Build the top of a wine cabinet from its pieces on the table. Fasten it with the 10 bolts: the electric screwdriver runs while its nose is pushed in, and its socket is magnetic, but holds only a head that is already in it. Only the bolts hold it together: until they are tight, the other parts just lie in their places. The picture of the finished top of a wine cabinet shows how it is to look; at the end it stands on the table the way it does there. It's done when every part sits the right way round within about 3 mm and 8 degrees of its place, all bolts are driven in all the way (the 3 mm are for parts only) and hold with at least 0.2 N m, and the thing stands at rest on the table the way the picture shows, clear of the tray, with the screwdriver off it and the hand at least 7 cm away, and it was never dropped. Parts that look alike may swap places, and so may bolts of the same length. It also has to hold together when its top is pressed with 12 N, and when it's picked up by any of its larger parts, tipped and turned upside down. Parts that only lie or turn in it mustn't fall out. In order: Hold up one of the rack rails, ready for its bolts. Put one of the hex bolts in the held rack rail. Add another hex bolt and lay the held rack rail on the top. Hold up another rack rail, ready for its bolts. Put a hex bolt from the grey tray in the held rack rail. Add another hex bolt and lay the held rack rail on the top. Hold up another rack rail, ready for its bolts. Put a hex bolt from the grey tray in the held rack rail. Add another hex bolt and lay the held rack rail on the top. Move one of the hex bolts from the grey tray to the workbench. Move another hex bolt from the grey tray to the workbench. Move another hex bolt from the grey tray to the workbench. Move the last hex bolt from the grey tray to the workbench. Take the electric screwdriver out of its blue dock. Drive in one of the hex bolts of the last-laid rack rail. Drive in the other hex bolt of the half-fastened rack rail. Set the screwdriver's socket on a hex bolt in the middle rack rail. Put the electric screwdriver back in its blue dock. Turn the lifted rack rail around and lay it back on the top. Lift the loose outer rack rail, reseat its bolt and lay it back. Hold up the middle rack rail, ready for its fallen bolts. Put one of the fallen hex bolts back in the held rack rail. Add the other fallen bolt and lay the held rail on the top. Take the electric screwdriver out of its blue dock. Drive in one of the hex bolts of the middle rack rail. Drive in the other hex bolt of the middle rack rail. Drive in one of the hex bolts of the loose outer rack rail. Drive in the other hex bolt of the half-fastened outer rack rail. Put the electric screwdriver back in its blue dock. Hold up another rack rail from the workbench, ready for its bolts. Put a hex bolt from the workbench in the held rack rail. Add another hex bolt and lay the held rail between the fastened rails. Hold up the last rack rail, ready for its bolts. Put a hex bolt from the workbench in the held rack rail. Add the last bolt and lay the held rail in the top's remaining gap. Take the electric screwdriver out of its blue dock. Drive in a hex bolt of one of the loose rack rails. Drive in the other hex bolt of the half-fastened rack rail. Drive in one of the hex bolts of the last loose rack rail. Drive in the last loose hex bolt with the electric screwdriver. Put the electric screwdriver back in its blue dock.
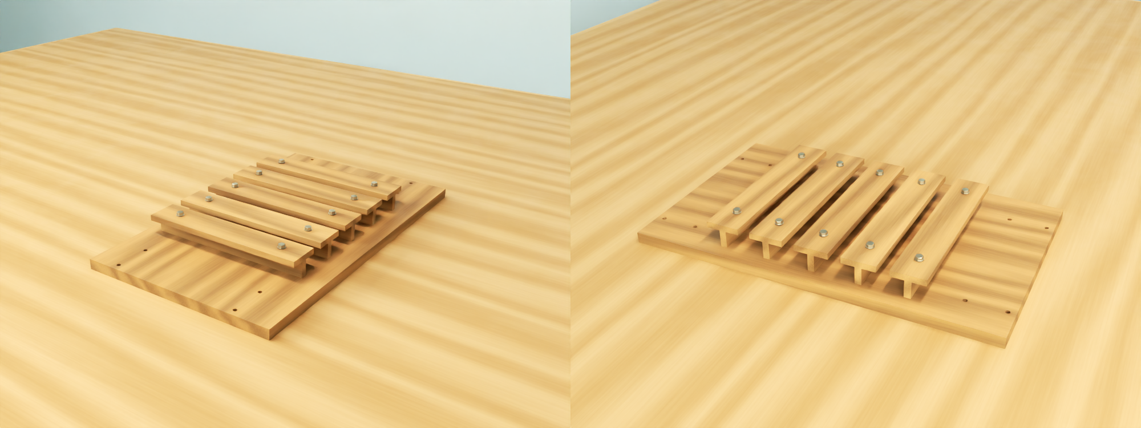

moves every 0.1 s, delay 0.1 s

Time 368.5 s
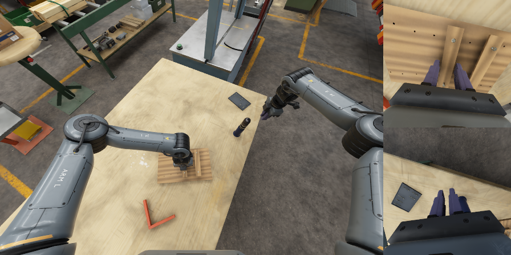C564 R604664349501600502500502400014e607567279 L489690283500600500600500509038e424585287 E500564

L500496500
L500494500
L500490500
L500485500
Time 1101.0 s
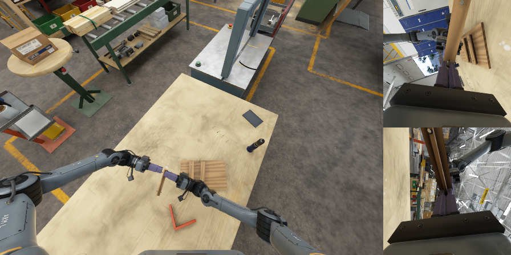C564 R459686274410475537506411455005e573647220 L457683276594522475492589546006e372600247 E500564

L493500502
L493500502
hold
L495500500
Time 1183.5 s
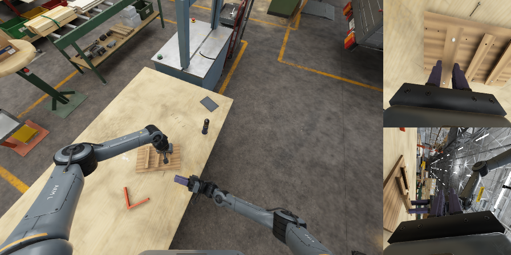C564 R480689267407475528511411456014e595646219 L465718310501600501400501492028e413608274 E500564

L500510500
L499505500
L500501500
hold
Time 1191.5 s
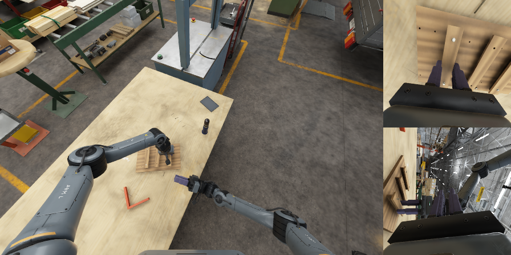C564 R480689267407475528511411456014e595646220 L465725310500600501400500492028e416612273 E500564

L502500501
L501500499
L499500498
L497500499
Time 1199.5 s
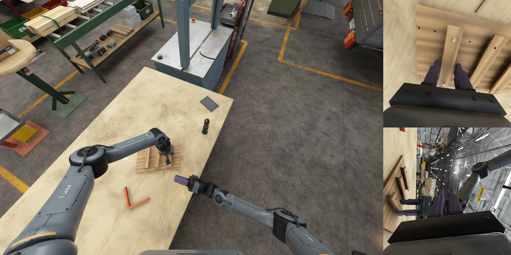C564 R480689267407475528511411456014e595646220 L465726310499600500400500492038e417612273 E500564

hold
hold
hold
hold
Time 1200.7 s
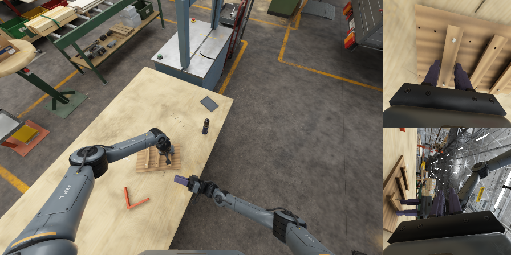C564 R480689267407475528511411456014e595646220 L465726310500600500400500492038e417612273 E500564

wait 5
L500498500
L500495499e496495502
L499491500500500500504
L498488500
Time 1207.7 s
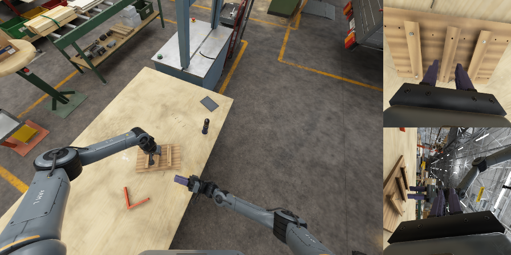C564 R480688267407475528511411456014e595646220 L445721308500600500400500500042e400605269 E500564

L499510500
L499509501
L500507500
L501505500
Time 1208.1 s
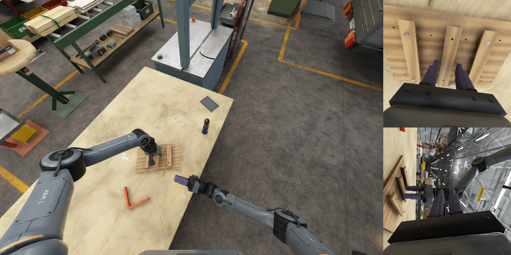C564 R480688267407475528511411456014e595646220 L445724308500600500400500500042e402607269 E500564

L501504500
L500502500
hold
hold
hold
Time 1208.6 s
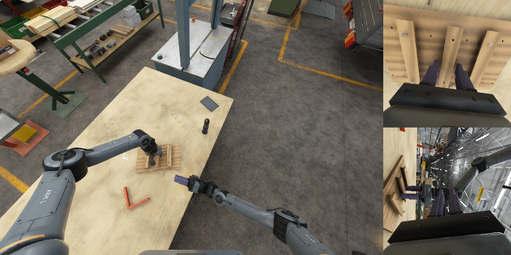C564 R480688267407475528511411456014e595646220 L445726308500600500400500500042e403608269 E500564

L500500500
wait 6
L500500500500500500497
hold
hold
hold
L500500500500500500497
hold
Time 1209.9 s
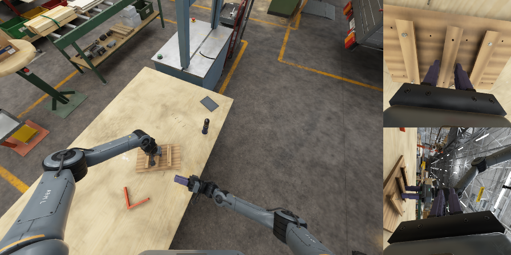C564 R480688267407475528511411456014e595646220 L445726308500600500400500500036e403608269 E500564

L500500500500500500497
hold
L500500500500500500497
hold
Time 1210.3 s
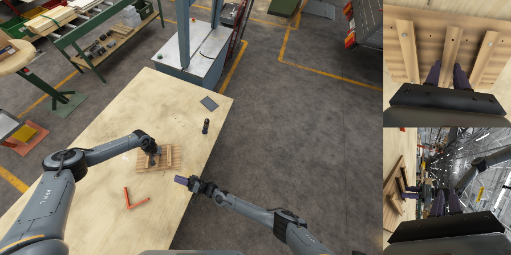C564 R480688267407475528511411456014e595646220 L445726308500600500400500500030e403608269 E500564

L500500500500500500497
hold
L500500500500500500497
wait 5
L500500500500500500490
L500500500500500500490
L500500500500500500490
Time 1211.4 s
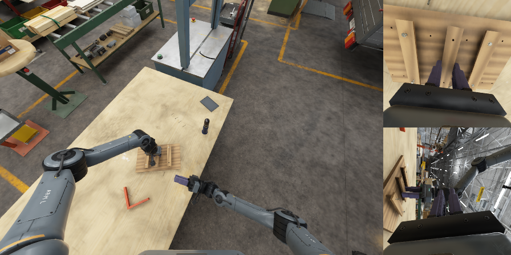C564 R480688267407475528511411456014e595646220 L445726308500600500400500500028e403608269 E500564

hold
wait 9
L500499500
L500496500
L500492500
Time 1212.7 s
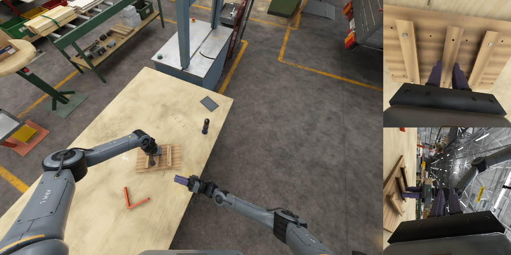C564 R480688267407475528511411456014e595646220 L445725308500600500400500500028e402607269 E500564

L500488500
L500482500
L500477501e492486502
L500473501
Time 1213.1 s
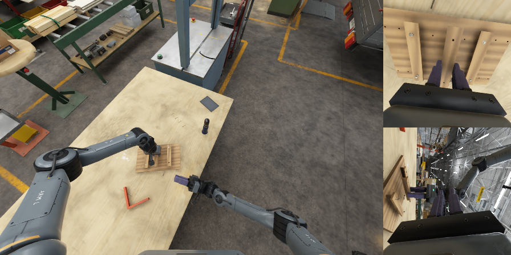C564 R480688267407475528511411456014e595645220 L445717308500600500400500500028e399603269 E500564

L500475500
L500481500
L500488500
L500494500
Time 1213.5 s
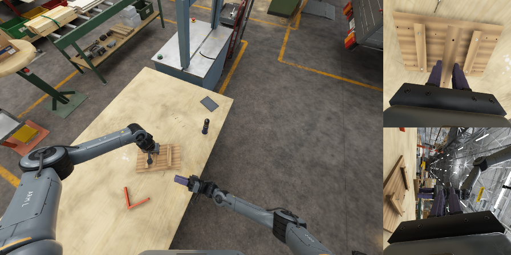C564 R480689267407475528511411456014e595646220 L445709308500600500400500500028e396599269 E500564

hold
hold
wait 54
B501501503
B502503512
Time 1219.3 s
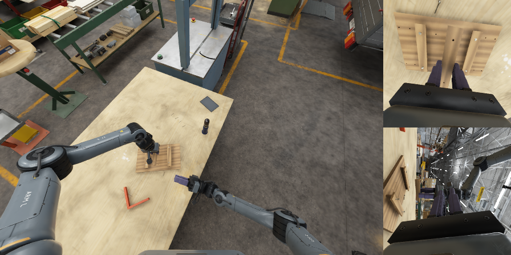C564 R480689267407475528511411456014e594646220 L445709308500600500400500500028e395599268 E500564

B504506525
B506510539
B508513550
B510516559
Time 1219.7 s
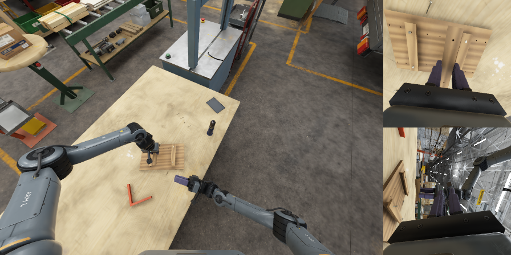C564 R472690264406475524512411456014e586647223 L435710304500600500400500496028e385601260 E500564

B511517566
B511518571
B511519573
B511519573
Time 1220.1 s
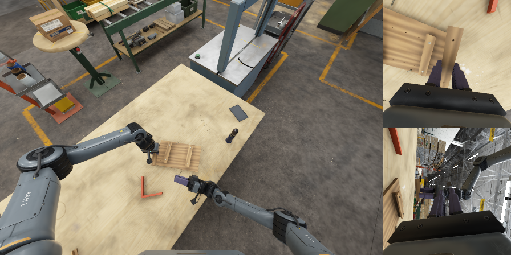C563 R471689269406475523513411457014e586647231 L434709308500600500400500494028e383600263 E500564

B511518570
B510517565
B509515557
B507512547
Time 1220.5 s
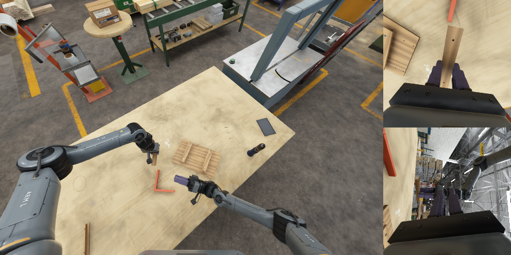C565 R464686264406475522514411457014e580644224 L427706302500600500400500494028e377597258 E500564

B506509535
B504506523
hold
hold
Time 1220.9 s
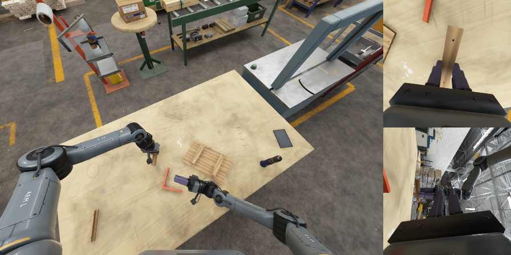C564 R472689267407475528511411456014e586646218 L437708308500600500400500500028e387599268 E500564

hold
hold
hold
hold
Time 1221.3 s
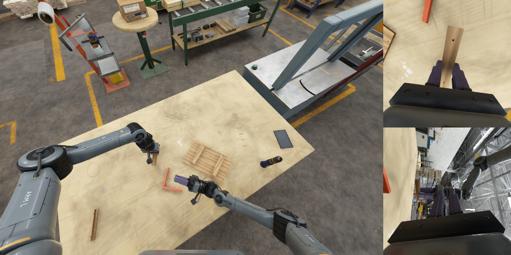C564 R473689267408475529510411456014e587646217 L439709308500600500400500501028e388599269 E500564

hold
hold
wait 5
R501501500501499499500 L501500500500500499500
R502502499503498498500 L504501500500501497500
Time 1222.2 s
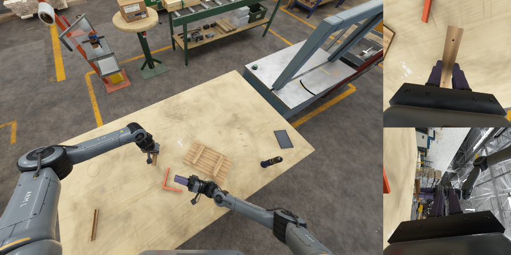C564 R474688265407475527511411456014e588645218 L439708306500600500400500500028e389599267 E500564

R504504499506495495500 L509501499499501494500
R508508498510491492500 L515502498498502490500
R512511498514488489500 L522503498498503486500
R515514498517485486500 L526503498498504483500
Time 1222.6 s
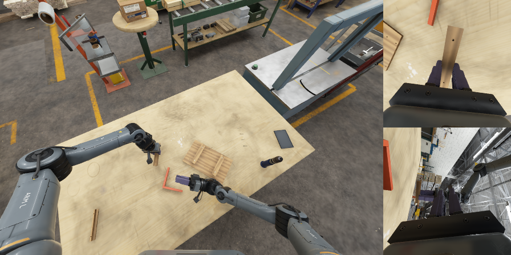C564 R476691265403481515508416446014e593641228 L444709306512599498401512502028e388600265 E500564

R517516497519484484500 L528503497498504481500
R518517497520484484500 L528503497498504481500
R518517497520483484500 L528503496497504481500
R519517498520483484500 L528503496497504481500
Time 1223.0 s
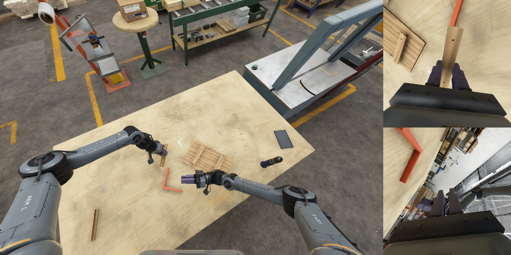C564 R484698263401504489505434425014e598630245 L457710304539592493408539507028e388605262 E500564

R520517499520483484500 L528502497498504480500e509511500
R520518499519483483500 L529502496498505480500
R520518499519483483500 L528502496497505481500
R521517499520483484500 L528501497497504481500
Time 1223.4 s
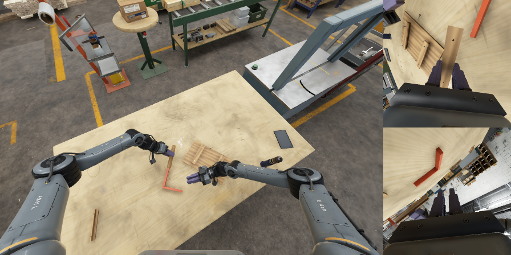C564 R493706262411535471512457411014e599618259 L469711302563576485425565511028e394611263 E500564

R522517500520483484500 L527501497497504481500
R521518501519484484500e491475525 L526501496497504481500
R521517501519484484500 L525501496498504482500
R522516502520483484500e492484515 L521501497498503485500
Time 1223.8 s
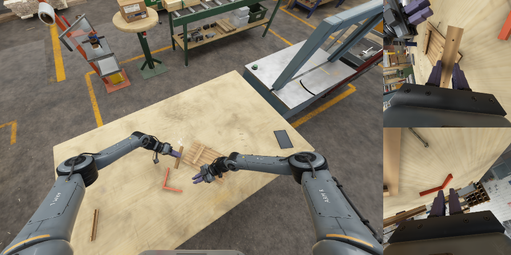C564 R502715262431564466528480406014e596607270 L481712301581554478447584512028e406618264 E500564

R522516502519484484500 L516501497498502489500
R520515503518485485500e493494508 L510500498499501493500
R516512503515487487500e496500502 L504500499
R511508502511491490500e499504498 L501500499500500499500
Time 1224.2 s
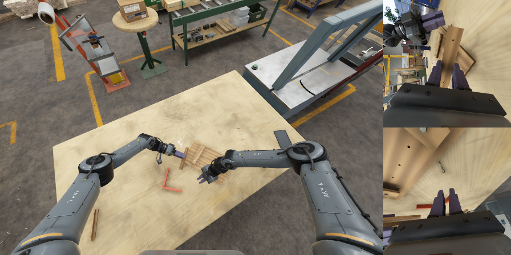C564 R512721263456586474548498412014e593605272 L487712300588541475461591512028e413621265 E500564

R508505501507494494500
R504502500503497497500e501503498 L500500500
hold
hold
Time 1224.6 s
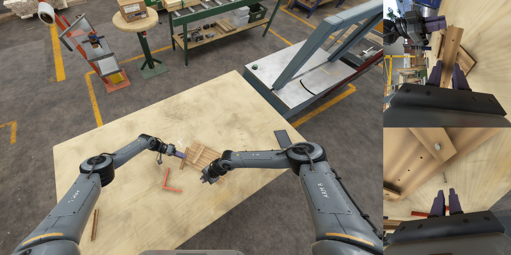C564 R515723264465591478555501416014e594606272 L488711300588540475461591512028e413621265 E500564

hold
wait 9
R500501499
R500504499
R500508499
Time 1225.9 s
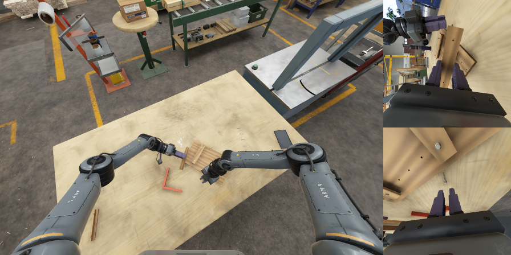C564 R515723263465591478554501416014e593606271 L488711300588540475461591512028e413621265 E500564

R500512500500499500500
R500514500
R499512500
R500509500
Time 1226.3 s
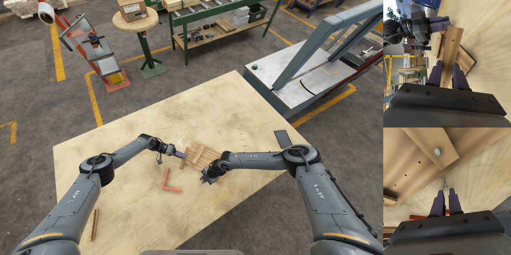C564 R515729263465591478555501417014e591609271 L487711300588541475461591512028e413621265 E500564

R500506500
R500504500
hold
hold
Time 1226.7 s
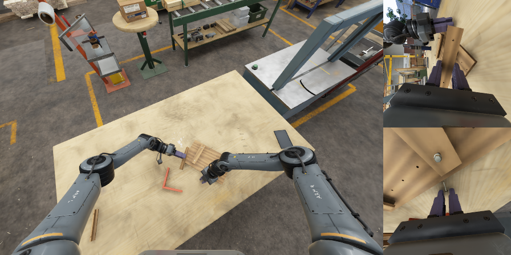C564 R515731263465591478555501417014e590610270 L488711300588540475461591512028e413621265 E500564

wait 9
R500502500500500500486
hold
hold
hold
hold
hold
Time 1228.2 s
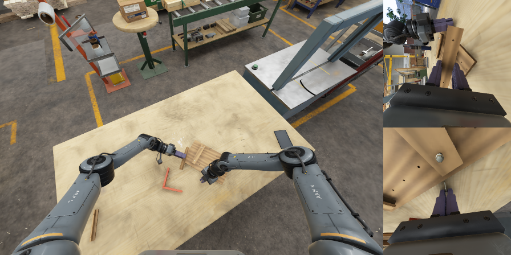C564 R515731263465591478555501417006e590611270 L488711300588541475461591512028e413621265 E500564

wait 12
R500501499
R501499499
R500494499
R496485501500502501500
R490477505500505502500
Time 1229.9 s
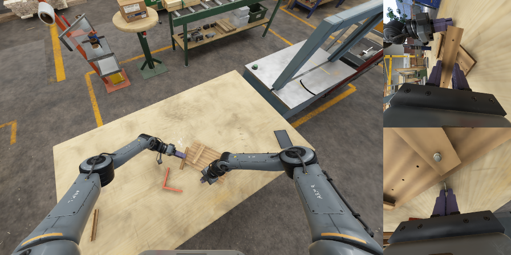C564 R515729263465591478555501416006e592609270 L488711300588540475461591512028e413621265 E500564

R482473510499510504500e509490501
R472470515499515507500
R464472520499520509500
R459474523499523510500
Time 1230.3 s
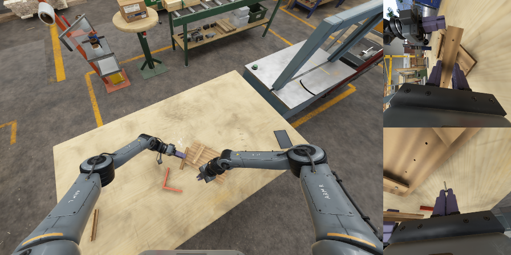C564 R505717269454588485538504408006e596607270 L488711300588540475461591512028e414621265 E500564

R457474524499524511500e501508495
R458475524499525511500
R458475524499524510500
R460478521499522510500
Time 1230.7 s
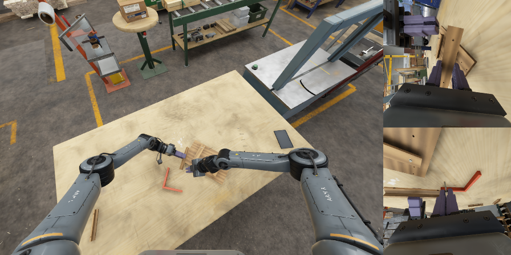C564 R486705280439579504501505400006e594612267 L488711300588541475461591512028e413621265 E500564

R465486518499519508500e487514496
R473497515499515506500
R481507510500509504500
R488515505
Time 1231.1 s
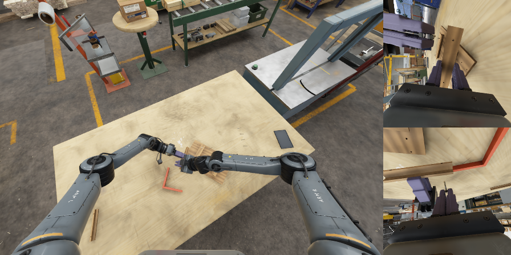C564 R472701288433572519475502403006e588618265 L488711300588541475461591512028e413621265 E500564

R493514502
R496510501500501500500
hold
hold
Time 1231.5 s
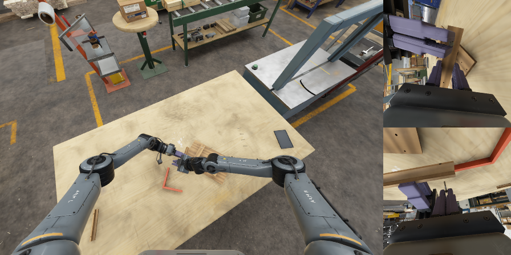C564 R469706289433572521473502404006e585621264 L488711300588541475461591512028e413621265 E500564

hold
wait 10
R501501500
R503503499
R504505499
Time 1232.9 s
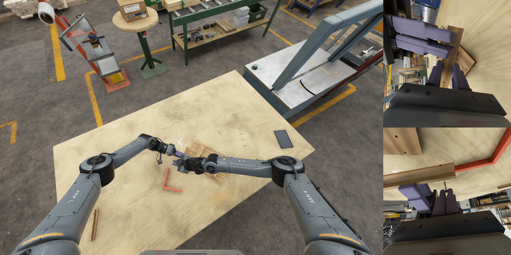C564 R470706289433572521473502404006e585621264 L488711300588541475461591512028e413621265 E500564

R504504499
R504502499
R503501499
R503501499
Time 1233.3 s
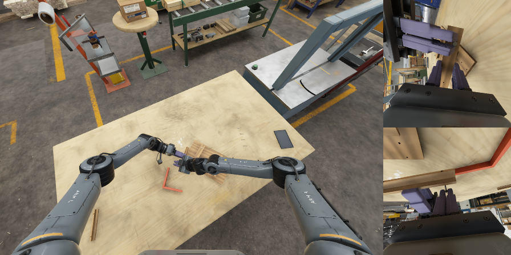C564 R472707288433572521473502404006e586621263 L488711300588540475461591512028e413621265 E500564

R502501499
R502501500
R502501500
R502501499
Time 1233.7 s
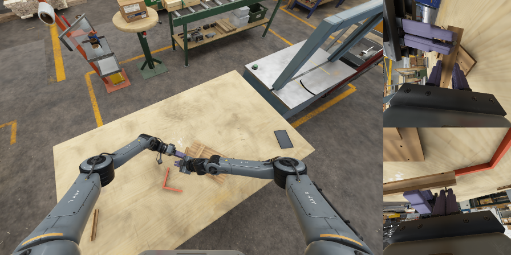C564 R473708288433572520473502404006e587621263 L488711300588540475461591512028e413621265 E500564

hold
R501500500
hold
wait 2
R502501499
